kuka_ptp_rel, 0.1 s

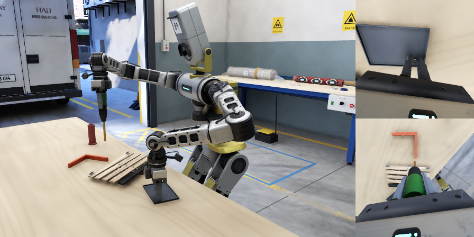R joints 102 24 -82 79 99 -105 87, 491 -101 1040, 0 0 -100, -50 -87 0, 37. L joints 58 73 -77 111 75 -77 30, 373 340 776, 0 0 -100, 16 99 0, 15. Torso joints 354. Base. Camera 666 1271 1306, -36 -90 -24, -93 37 -1

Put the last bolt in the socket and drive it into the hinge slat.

R: GRIP(0.0)
L: PTP_REL {A1 -0.04, A2 -0.11, A3 -0.02, A4 -0.06, A5 -0.07, A6 0.03, A7 0.05}
